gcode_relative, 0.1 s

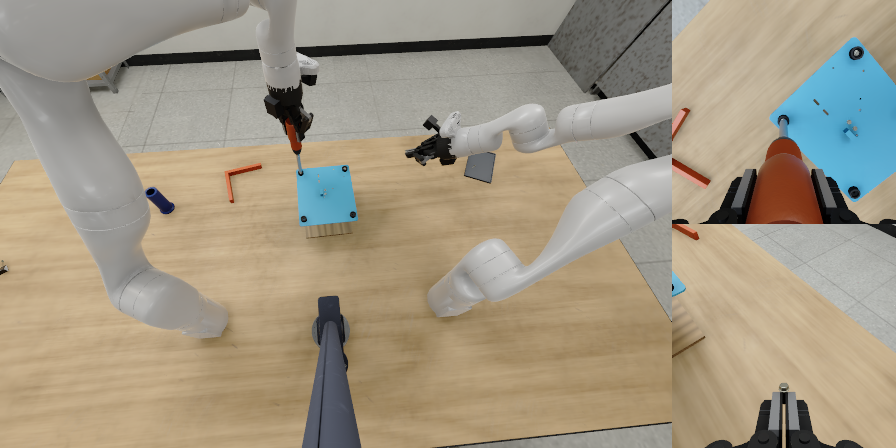R 482 -296 155, 46 57 -69, 78 -63 0, 2. L 464 58 293, 2 -1 -100, -67 -74 0, 37. Camera -96 -5 807, 47 -4 -88, -8 -100 0

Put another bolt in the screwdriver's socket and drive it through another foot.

T1 G91 G1 X-2.8 Y15.4 Z3.8 A1.7 B-1.3 C3.1 S0.4
T2 G91 G1 X-0.3 Y-0.4 Z0.5 A0.0 B0.0 C0.0 S0.4
